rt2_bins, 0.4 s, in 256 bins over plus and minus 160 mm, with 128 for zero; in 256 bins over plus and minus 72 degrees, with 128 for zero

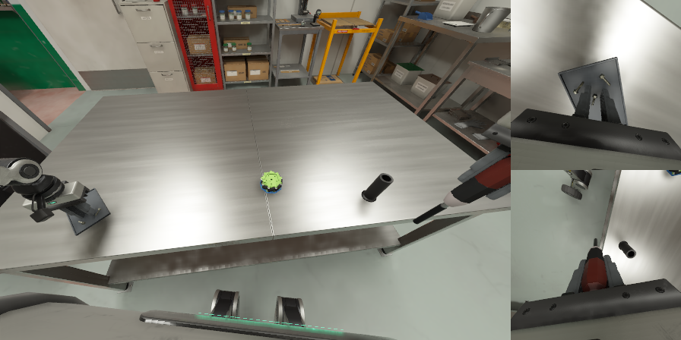R 317 -361 287, 0 0 -100, 81 58 0, 30. L 312 570 15, 0 0 -100, -42 91 0, 18. Base. Head 5 50. Camera 117 7 521, 64 6 -77, 9 -100 0

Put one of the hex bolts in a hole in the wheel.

0 128 128 128 128 128 128 209 127 128 126 128 128 128 213 128 128 128 128 128
